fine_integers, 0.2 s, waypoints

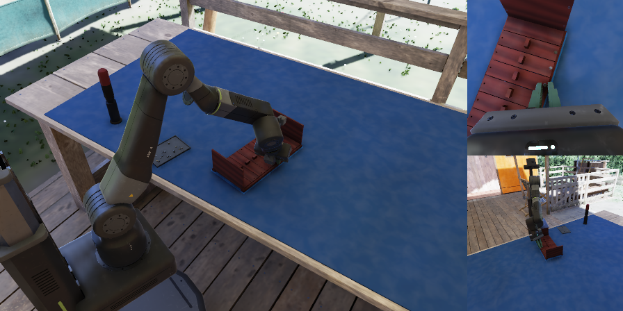R 618 -66 31, 40 23 -89, 50 -86 1, 11. Base. Camera -75 -755 958, 44 59 -68, 79 -61 -2
61773,-6615,3109,-28414,-7698,-6975,1106,0,0,0

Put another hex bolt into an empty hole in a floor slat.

61205,-6101,4542,-28530,-7732,-6700,1506,3,-13,-2
